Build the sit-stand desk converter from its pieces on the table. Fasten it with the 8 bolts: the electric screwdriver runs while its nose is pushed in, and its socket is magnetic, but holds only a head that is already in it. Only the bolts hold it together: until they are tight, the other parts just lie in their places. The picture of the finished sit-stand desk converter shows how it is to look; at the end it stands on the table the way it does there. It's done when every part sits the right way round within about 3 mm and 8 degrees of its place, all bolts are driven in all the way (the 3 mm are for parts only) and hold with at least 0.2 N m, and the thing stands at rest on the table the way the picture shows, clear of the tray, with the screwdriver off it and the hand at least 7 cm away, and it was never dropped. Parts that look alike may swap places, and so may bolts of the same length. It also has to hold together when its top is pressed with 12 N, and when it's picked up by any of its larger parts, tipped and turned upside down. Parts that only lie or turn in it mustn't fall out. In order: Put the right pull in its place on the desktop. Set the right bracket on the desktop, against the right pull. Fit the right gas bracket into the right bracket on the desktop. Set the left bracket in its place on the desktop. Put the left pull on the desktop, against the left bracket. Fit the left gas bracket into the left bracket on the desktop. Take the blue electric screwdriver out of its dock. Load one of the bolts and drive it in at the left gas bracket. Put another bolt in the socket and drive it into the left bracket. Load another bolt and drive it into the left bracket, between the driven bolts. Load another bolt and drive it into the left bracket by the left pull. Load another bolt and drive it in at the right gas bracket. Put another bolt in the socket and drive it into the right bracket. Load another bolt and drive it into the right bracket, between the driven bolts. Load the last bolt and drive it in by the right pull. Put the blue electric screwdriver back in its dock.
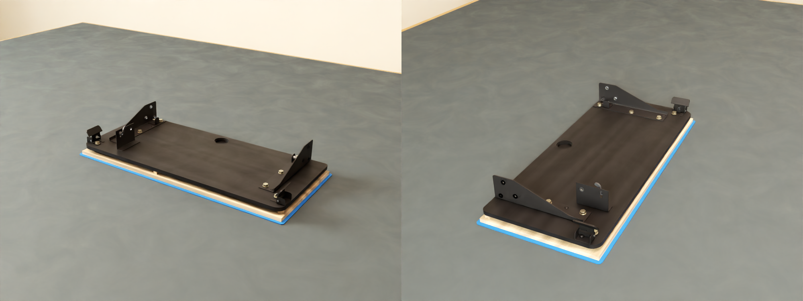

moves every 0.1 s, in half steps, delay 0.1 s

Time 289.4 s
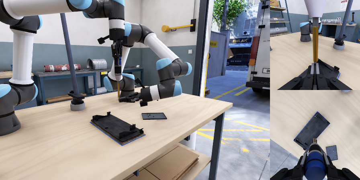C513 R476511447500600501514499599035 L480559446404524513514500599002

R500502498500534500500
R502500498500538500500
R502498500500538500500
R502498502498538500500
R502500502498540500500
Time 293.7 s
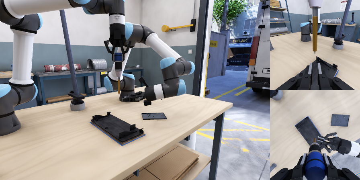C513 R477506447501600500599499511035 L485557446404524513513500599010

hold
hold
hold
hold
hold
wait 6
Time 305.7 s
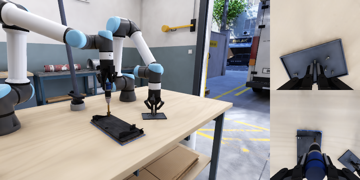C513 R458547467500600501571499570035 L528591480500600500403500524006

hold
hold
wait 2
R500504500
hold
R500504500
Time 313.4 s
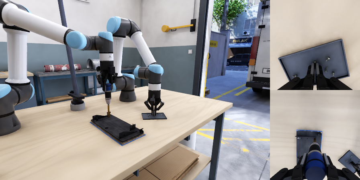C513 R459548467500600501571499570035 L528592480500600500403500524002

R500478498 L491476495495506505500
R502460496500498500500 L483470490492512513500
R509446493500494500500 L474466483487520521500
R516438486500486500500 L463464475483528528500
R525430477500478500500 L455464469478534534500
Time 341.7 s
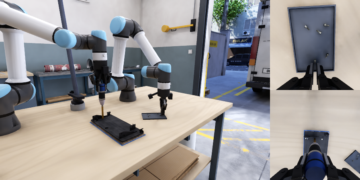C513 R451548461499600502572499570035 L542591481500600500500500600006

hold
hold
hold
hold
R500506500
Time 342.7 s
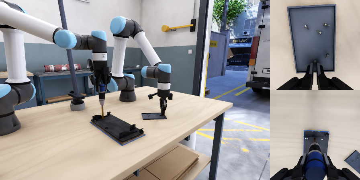C513 R451548461499600502572499570035 L542591481500600500500500600006

hold
R500506500 L500502500
L500502500
L500504500
R498506500
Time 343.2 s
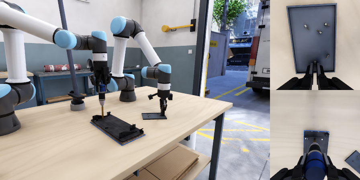C513 R451548461499600502572499570035 L542592481500600500500500600006

L500502500
hold
R500506500
hold
hold
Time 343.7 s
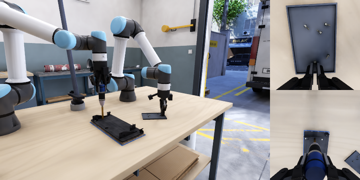C513 R451548461500600502571499570035 L542592481500600500500500600006

R500506500
L500502500500500500495
hold
hold
R500508500
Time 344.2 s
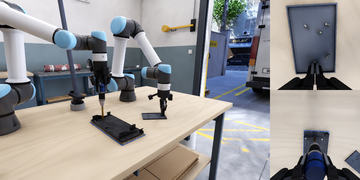C513 R451549461500600502572499570035 L542592481500600500500500600001

hold
R500506500
hold
hold
hold
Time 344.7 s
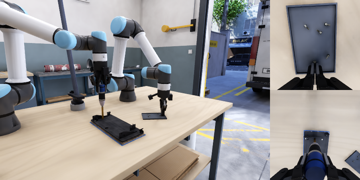C513 R451549461499600502572499570035 L542592481500600500500500600002

hold
hold
hold
hold
hold
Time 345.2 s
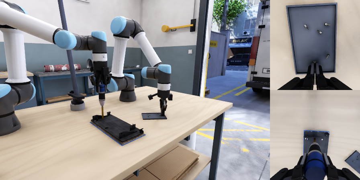C513 R451549461499600502572499570035 L542592481500600500500500600002

hold
hold
hold
hold
hold
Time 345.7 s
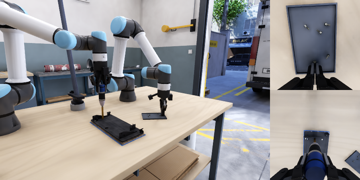C513 R451549461499600502572499570035 L542592481500600500500500600002

hold
hold
hold
hold
hold
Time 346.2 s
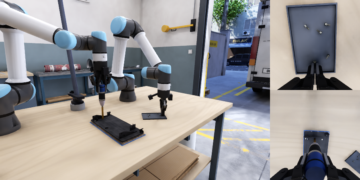C513 R451549461499600502572499570035 L542592481500600500500500600002

hold
hold
hold
hold
hold
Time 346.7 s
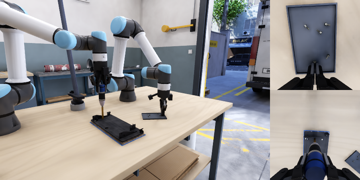C513 R451549461499600502572499570035 L542592481500600500500500600002

hold
hold
hold
hold
hold
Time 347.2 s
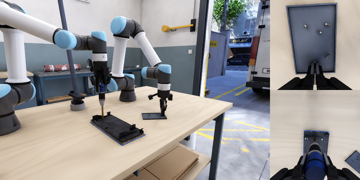C513 R451549461499600502572499570035 L542592481500600500500500600002

hold
hold
hold
R498504500 L500500500
R498500498 L498496500
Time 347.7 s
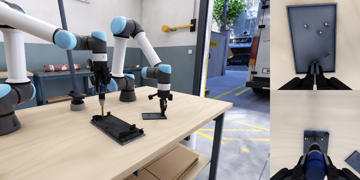C513 R451549461499600502572499570035 L542592481500600500500500600002

R500492498 L496488498
R502480498 L489480495501502506500
R504468498498498500500 L477474489500502514500
R508454497498494498500 L464468480501502522500
R513448493500490500500 L449464470502502532500
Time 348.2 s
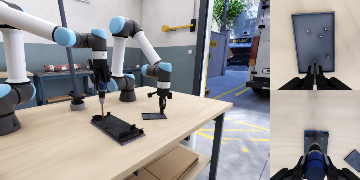C513 R451545460500600501571499570035 L539588480495600500501500600002

R521440490500486500500 L434462464503504541500
R534432484500480500500 L420460458504504551500
R545426477500472500500 L413458453503504557500
R554422470500466500500 L409456451503504559500
R558420467500464500500 L409456451503504559500
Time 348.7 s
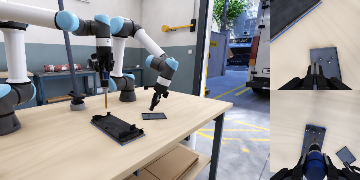C513 R458528457500600501558499581035 L520578470459591504505498600002

R560426467500464500500 L411456449505504561500
R558432471500464500500 L414456447505504561500
R555438474500466500500 L412454447503504561500
R549448478500470500500 L415458450503504557500
R538464482500478500500 L427464455504504551500
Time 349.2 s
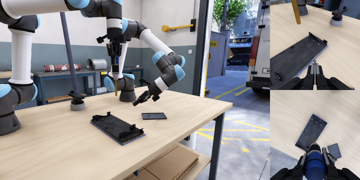C513 R474508448499600501528499596035 L496566456419558510511498599002

R528476487500484498500 L440472461503502545500
R519490494500490498500 L455480471502500534500
R510496497500494500500 L470488478501500524500
R504500500 L483494488500500514500
L493498495
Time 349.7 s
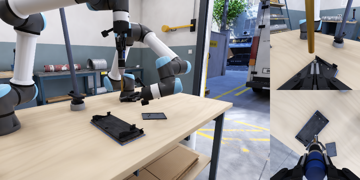C513 R481503446499600501514499599035 L481559447405527513514500599002

hold
hold
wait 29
R498500502
R496506504
R488512503
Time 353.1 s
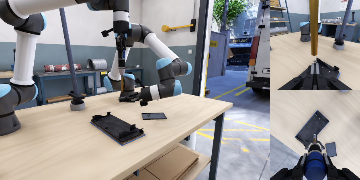C513 R481503446499600501514499599035 L480558446404525513513500599002

R482516500
R482518500
R484518502
R488516503
R492514503
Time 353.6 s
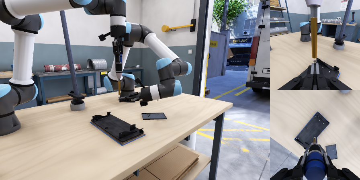C513 R477508446499600501514499599035 L480558446404525513513500599002

R498508502
R500500500
hold
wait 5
R500500500
hold
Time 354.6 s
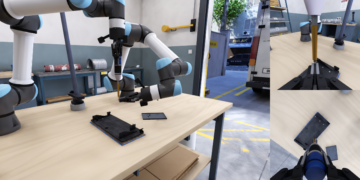C513 R476510446499600501514499599035 L480558446404525513513500599002

R500502500
R500502500500506500500
R502502500500522500500
R502500500500534500500
R502500500500538500500
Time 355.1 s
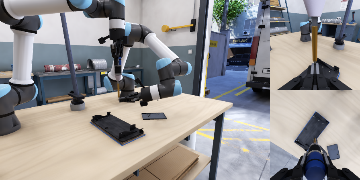C513 R476511447499600501524499597035 L480559446404525513513500599002

R502500500500538500500
R502502500500538500500
R500500500500538500500
R500500500500538500500
R500500500500538500500
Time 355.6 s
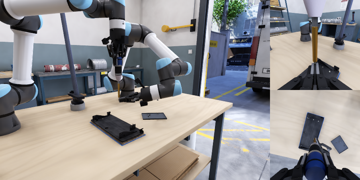C513 R477511447500600501557499582035 L480559446404525513513500599002

R500500500500538500500
R500500500500538500500
R500500500500538500500
R500500502498538498500
R500500502498538498500
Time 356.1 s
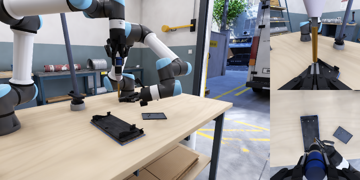C513 R476511447500600501583499556035 L480559446404525513513500599002

R500498500500538500500
R500500498500538500500
R500500500500538500500
R500498500500538500500 L500500500
R500498500500538500500
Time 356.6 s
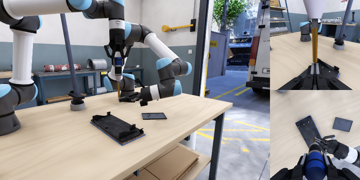C513 R476511447501600501597499522035 L480558446404525513513500599002

R500500500500536500500
R500500502500526500500
R500502500500496500500
R500500500500478500500
R500500500500482500500
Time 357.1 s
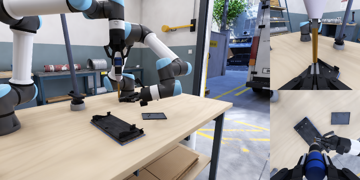C513 R477512447501600501600499507035 L480559446404525513513500599001

hold
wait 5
R500498500
R502494500
R502488500
R500480500500496498500
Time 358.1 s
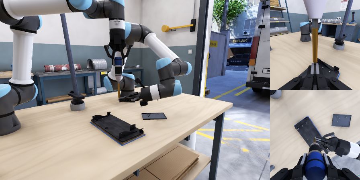C513 R477511447501600501599499512035 L480558446404525513513500599001

R502476498500486498500
R504482498500472500500
R506488499500456502500
R508490499500446500500
R508490499500440500500
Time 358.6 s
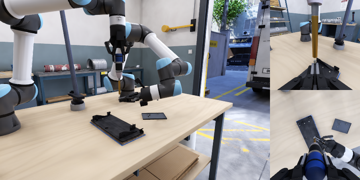C513 R478507447501600501593499537035 L480558446404525513513500599001

R508490499500438500500
R508490499500440500500
R508492499500438500500
R508490499500436500500
R506488499500440500500
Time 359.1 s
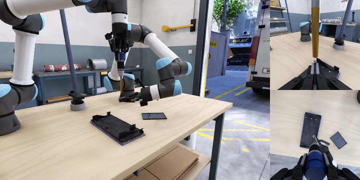C513 R480505446500600501556499583035 L480558446404525513513500599001

R506490499500444500500
R506490499500450500500
R504494498500466500500
R502496498500482500500
R502498498500492500500
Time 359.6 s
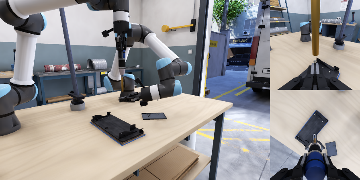C513 R481503446499600501516499599035 L480558446404525513513500599001

hold
hold
hold
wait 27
R498500502
R494502501
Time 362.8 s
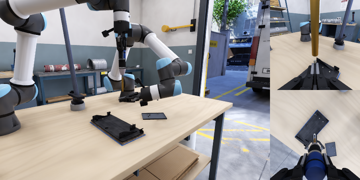C513 R482503446499600501514499599035 L480558446404525513513500599001

R490508501
R486514500
R484518502
R481518504
R483516504
